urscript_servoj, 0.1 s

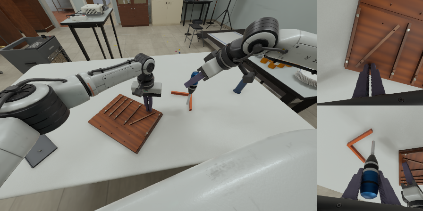R joints 101 83 -90 128 -98 68 -151, 461 -299 186, 51 18 -84, -33 94 0, 37. L joints 85 -11 -94 53 88 -85 39, 496 -99 36, 0 0 -100, 43 90 0, 6. Torso joints 287. Base. Head -20 50. Camera 143 -26 491, 60 -22 -77, -34 -94 0
servoj([1.7578, 1.4439, -1.5755, 2.2425, -1.7099, 1.1870, -2.6329]) # right
rq_move(181) # right
servoj([1.4862, -0.1995, -1.6448, 0.9164, 1.5397, -1.4772, 0.6762]) # left
rq_move(243) # left
set_torso([0.287])
set_base([0.000, 0.000, 0.0000])
set_head([-0.3480, 0.8745])

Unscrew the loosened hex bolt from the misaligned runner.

servoj([1.7528, 1.4464, -1.5777, 2.2444, -1.7141, 1.1818, -2.6330]) # right
rq_move(200) # right
servoj([1.4683, -0.1957, -1.6234, 0.9165, 1.5171, -1.4787, 1.1438]) # left
rq_move(255) # left
set_torso([0.290])
